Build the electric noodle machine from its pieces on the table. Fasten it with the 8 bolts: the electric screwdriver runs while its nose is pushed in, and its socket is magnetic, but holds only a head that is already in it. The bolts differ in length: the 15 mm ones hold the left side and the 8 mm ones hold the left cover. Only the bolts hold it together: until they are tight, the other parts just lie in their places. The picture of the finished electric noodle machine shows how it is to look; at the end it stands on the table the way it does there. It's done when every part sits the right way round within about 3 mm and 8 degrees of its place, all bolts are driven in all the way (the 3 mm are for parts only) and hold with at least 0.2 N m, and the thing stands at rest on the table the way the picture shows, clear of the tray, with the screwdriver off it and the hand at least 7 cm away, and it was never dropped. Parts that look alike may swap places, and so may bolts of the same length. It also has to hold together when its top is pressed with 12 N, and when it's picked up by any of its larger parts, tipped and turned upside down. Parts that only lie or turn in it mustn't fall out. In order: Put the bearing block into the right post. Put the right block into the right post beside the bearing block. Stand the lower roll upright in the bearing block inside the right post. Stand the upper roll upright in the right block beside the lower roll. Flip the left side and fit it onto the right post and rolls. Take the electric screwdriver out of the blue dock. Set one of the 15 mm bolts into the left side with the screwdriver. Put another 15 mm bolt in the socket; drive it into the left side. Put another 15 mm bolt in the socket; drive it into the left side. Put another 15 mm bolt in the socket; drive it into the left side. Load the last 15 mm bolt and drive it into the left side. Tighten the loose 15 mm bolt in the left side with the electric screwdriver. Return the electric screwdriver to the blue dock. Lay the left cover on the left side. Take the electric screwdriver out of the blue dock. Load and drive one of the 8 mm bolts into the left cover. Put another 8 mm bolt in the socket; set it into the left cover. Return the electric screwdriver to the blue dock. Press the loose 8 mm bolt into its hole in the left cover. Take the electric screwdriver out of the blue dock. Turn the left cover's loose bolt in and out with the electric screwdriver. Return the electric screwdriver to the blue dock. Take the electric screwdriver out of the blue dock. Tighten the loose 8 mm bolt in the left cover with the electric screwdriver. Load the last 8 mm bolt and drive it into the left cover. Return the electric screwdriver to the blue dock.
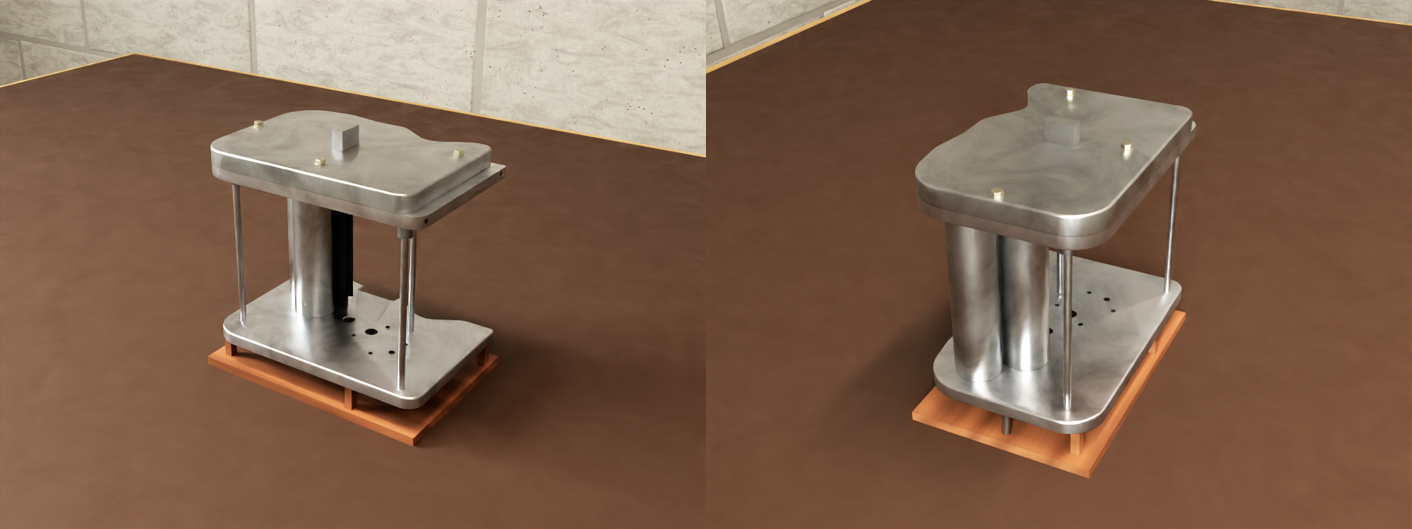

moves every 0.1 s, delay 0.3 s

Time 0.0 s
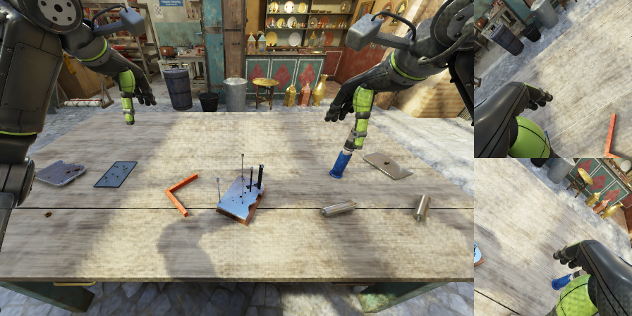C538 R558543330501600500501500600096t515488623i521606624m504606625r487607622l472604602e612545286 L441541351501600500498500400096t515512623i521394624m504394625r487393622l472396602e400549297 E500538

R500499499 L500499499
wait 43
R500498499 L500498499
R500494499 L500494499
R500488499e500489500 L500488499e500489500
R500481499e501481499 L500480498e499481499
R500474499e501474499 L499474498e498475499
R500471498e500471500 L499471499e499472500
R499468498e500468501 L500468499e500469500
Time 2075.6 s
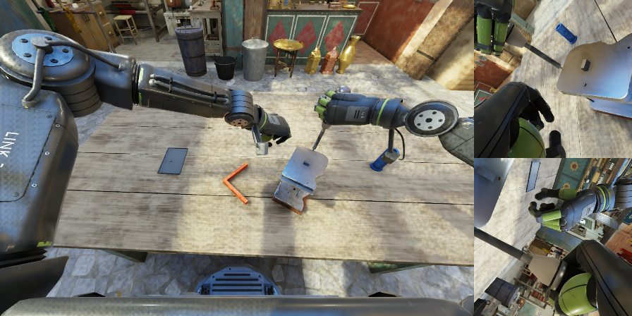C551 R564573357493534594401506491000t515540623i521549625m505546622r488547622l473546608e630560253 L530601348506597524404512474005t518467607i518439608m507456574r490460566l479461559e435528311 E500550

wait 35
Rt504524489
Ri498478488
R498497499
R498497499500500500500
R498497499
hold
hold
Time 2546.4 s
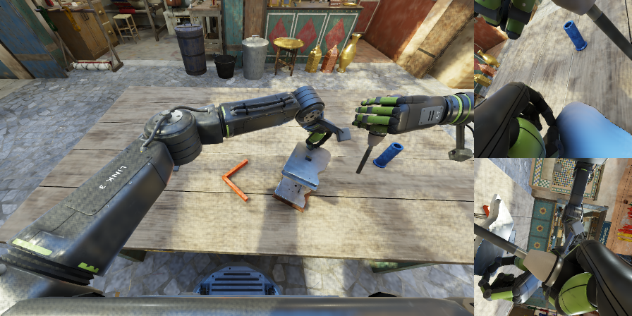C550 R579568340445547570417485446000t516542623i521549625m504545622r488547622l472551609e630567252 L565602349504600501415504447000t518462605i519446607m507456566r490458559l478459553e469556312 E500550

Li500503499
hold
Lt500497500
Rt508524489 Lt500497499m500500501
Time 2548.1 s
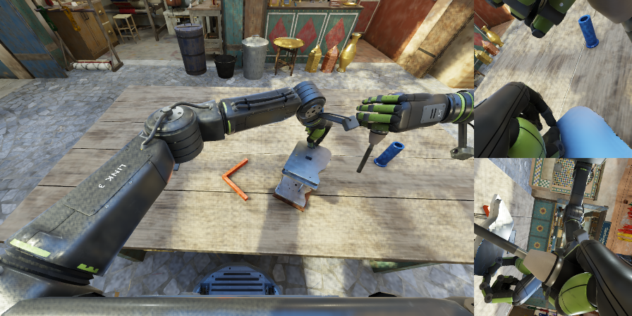C550 R577568338446547570417485447000t515542623i521549625m504545622r488547622l473551609e628568250 L563601348507599491424500435000t519463606i519447607m507456568r490459560l478460555e468555311 E500550

Lt500494497i501506497r500499498
Lt500493497m500500498
Lt500493496m500499498r500499498l501499499
Ll500499498
Rl500499499 Lm500499498
L499499499500499500500
L498498499497495499500r500500499
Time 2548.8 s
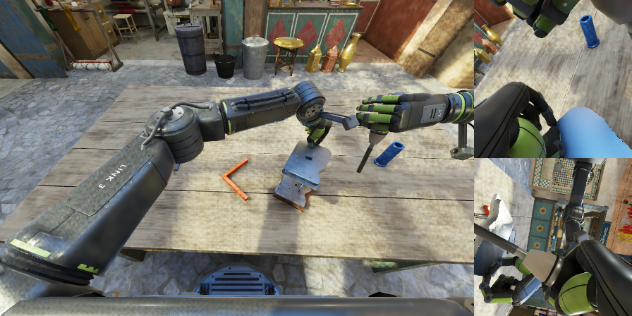C550 R577568338446547570417485446000t516542623i521549625m504545622r488547622l473551609e628568250 L563601348508599491425499434000t519463606i520447607m507455564r490457557l478458552e468555311 E500550

L497498499495492498500
Rl501500500 L498498499497494499500
hold
hold
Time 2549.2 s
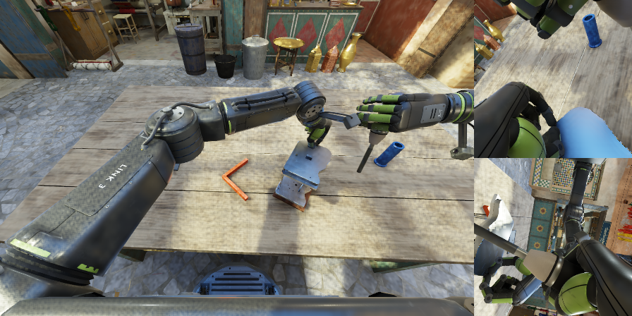C550 R577568338446547570417485446000t515542623i521549625m504545622r488547622l472550609e628568250 L563601348509599488428498431000t518463606i520447607m507455563r490457556l478458551e469555311 E500550

hold
hold
hold
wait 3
Rl500501500
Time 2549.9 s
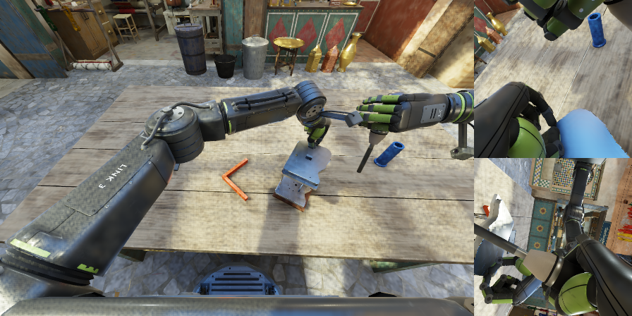C550 R579567340445547570417485446000t515542623i521549625m504545622r488547622l473550609e630567252 L564600349510599487431497428000t518463606i520447607m507455563r490457556l478458551e470554311 E500550

L498497499500499499500
L498497499500497499500
L498496499500495500500
L498496499500496500500
hold
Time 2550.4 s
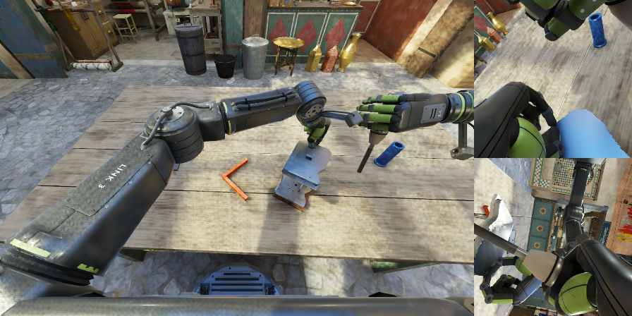C550 R579567340445547570417485446000t515542623i521549625m504545622r488547622l472551609e630566252 L564600349510599487432497427000t518463606i520447607m507455563r490457556l478458551e470554311 E500550

hold
Lt501492496i501508496
hold
Li501508495
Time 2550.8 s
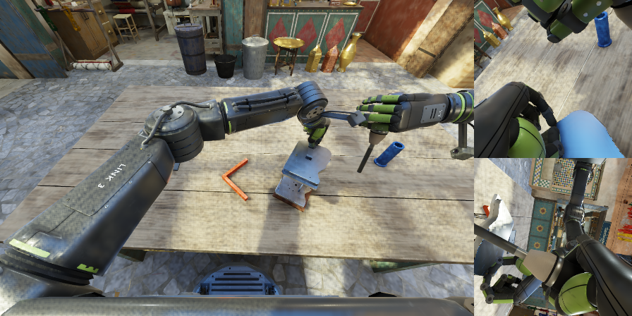C550 R579567340445547570417485446000t515542623i521549625m504545622r488547622l472551609e630566252 L564600349511599487435497424000t518462606i519446608m507455563r490457556l478458551e470553311 E500550

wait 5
L499497499
L499496499
hold
Li502508494
hold
hold
Rt509524489 L499496498
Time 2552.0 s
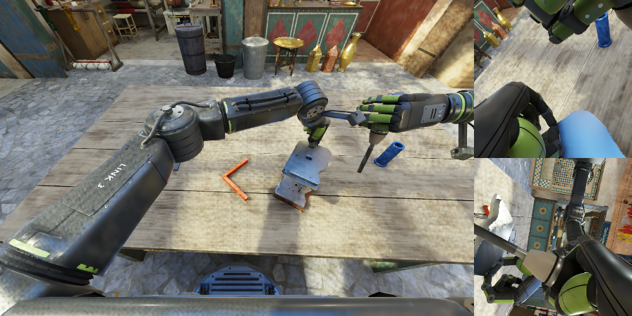C550 R577568338446547570417485446000t515542623i521549625m504545622r488547622l472551609e628568250 L563601348510599487434497425000t518462606i519447609m507455563r490457556l478458551e469554311 E500550

hold
hold
hold
hold
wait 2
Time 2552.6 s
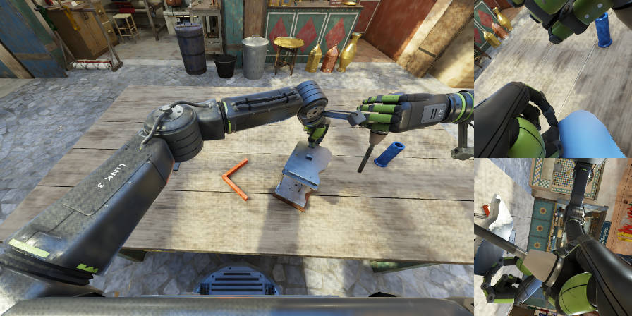C550 R581566339445547569418485445000t516542623i521549625m504545622r488547622l472551609e633566251 L566599348511599487435497424000t518462606i520447609m507455563r490457556l478458551e472553310 E500550

hold
hold
hold
Li500509493
hold
hold
hold
hold
hold
Lt502493497
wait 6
Li502509492
hold
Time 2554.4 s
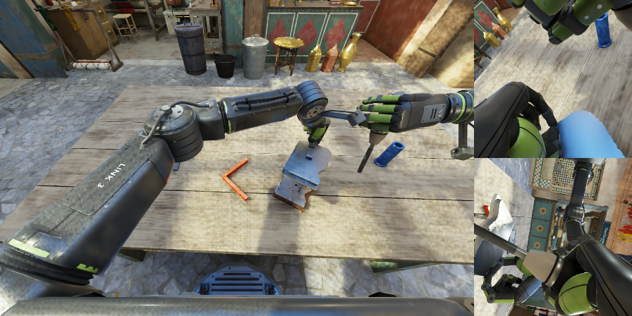C550 R577568338446547570417485446000t516542623i521549625m504545622r488547622l472551609e628568250 L563601347510599487434497425000t518462607i519447609m507455563r490457556l478458551e468554311 E500550

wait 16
Lt501494497
Li502510492
hold
hold
Li500510491
hold
hold
Lt502494497
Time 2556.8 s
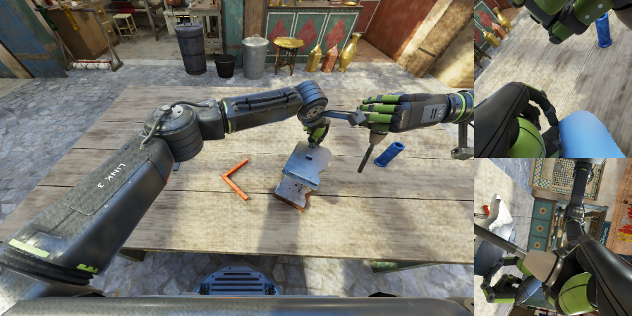C550 R581566339445547569418485445000t516542623i521549625m504545622r488547622l472551609e633566251 L566599348511599487435497424000t518462606i521447609m507455563r490457556l478458551e472553310 E500550

hold
hold
hold
hold
hold
Lt502494498
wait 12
Rl500501500
hold
hold
hold
hold
Lt503494497
hold
hold
hold
hold
hold
hold
hold
hold
hold
Lt501494497
hold
hold
hold
hold
hold
hold
hold
hold
hold
hold
hold
Lt501493497
L499498499t502487493i502515486m500501501r500500501l501500501
L499499499t502484491i502519483
Lt501493497i500509494m499500500r499500500
L499500500t500501500i501500500m500499499r500500499l499500499
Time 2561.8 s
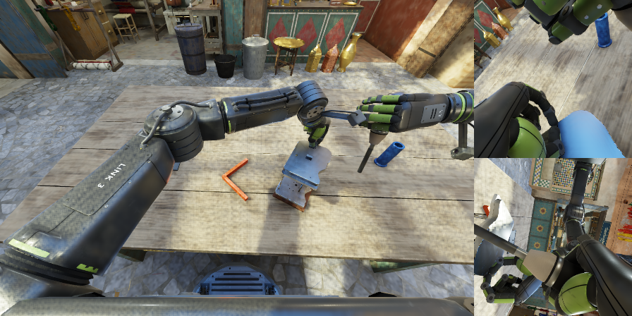C550 R577568338446547570417485446000t516542623i521549625m504545622r488547622l472553609e628568250 L563601347510599487434497425000t519462607i521446609m507455563r490457556l478458551e468554311 E500550

Lt501503500i502497500
Lt501505500i502495500
Lt500511501i500486500m500501504r500502502l500500501
Lt499509501i498489499m500502507r500501504l501502505
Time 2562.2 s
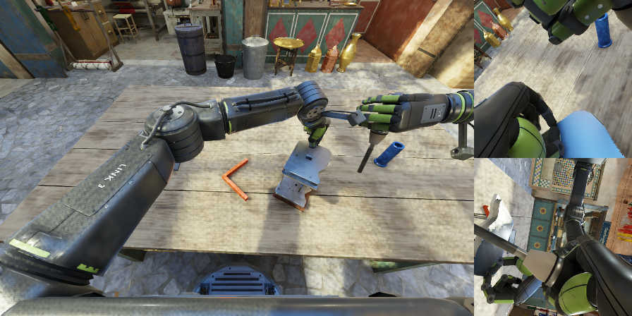C550 R577568338446547570417485446000t516542623i521549625m504545622r488547622l472553609e628568250 L563601348511599487434497425000t518463607i519447609m507455563r490457556l478458551e469554311 E500550

Lt499504500i498493499m500502507r500502507l502503505
Lt499500499i498499499m499501507r500501506l501501503
Lr500500504l500500502
L499498499m500500503r500500502l500500502
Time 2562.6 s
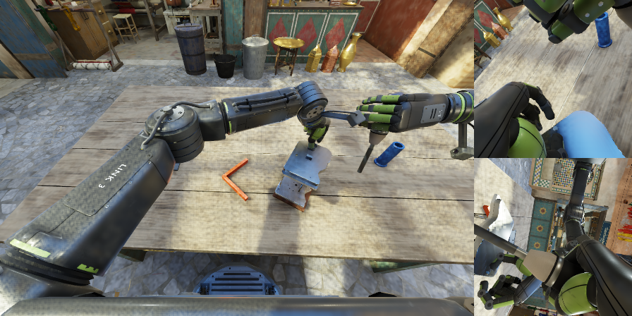C550 R577568338446547570417485446000t516542623i521549625m504545622r488547622l472553609e628568250 L563601348511599487434497425012t518473607i519434608m507456568r490459559l478459554e469555311 E500550

L499496498503499501500r500500502
L499494497508497503500m500500501l500500502
L499494496510495505500r500500502l500500502
L499494496510495506500
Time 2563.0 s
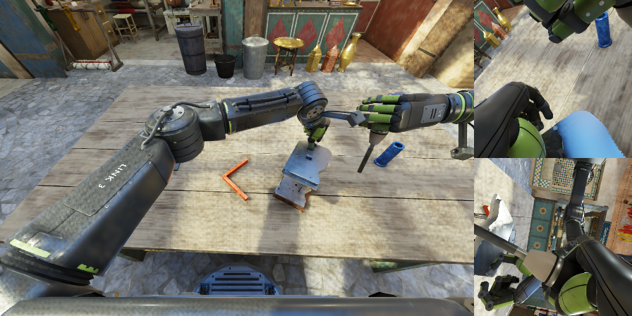C550 R577568338446547570417485446000t516542623i521549625m504545622r488547622l472553609e628568250 L563601348511599487435497424011t518472606i518434608m506457573r490460564l478460557e469555311 E500550

Rl501500500 L499495497508497504500
hold
hold
hold
